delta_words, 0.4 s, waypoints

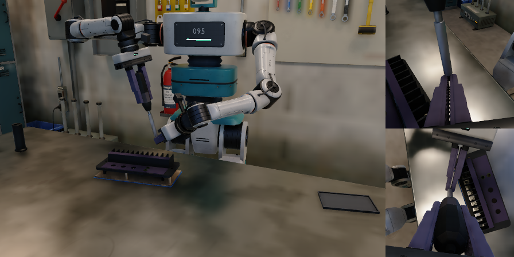R -170 242 1146, 25 97 -5, -66 13 -74, 33. L -122 389 1129, -54 52 66, 70 -15 70, 3. Base. Camera 495, 0 29 96, 100 0 0

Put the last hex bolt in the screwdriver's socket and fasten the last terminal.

R away 1 tipaway 0 close 33 L tipaway 0 open 15 B500500500
